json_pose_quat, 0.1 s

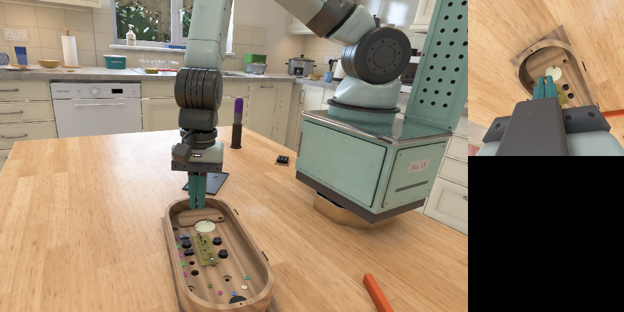R 406 -62 78, 0 2 -100, -87 49 1, 5. Camera 606 414 370, -47 -81 -35, -87 48 7
{"arm": {"position": [0.406, -0.062, 0.078], "rotation": [0.005, -0.504, 0.864, 0.007], "gripper": 0.005}}

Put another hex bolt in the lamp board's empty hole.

{"arm": {"position": [0.406, -0.061, 0.078]}}
